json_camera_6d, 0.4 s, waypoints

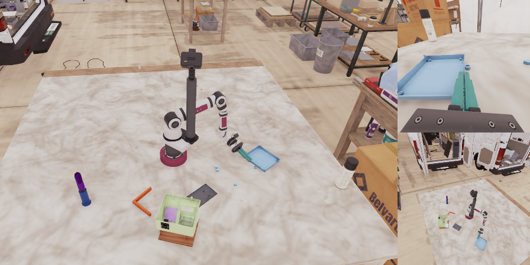R 316 168 1835, 65 68 -34, -75 51 -42, 1. Camera 1292, 3 -78 -63
{"arm": {"position": [0.316, 0.168, 1.835], "rotation": [0.113, -0.528, -0.841, -0.752, 0.508, -0.420], "gripper": 0.001}}

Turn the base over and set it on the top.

{"arm": {"position": [0.232, 0.187, 1.805], "rotation": [-0.014, -0.532, -0.846, -0.940, 0.295, -0.169], "gripper": 0.000}}
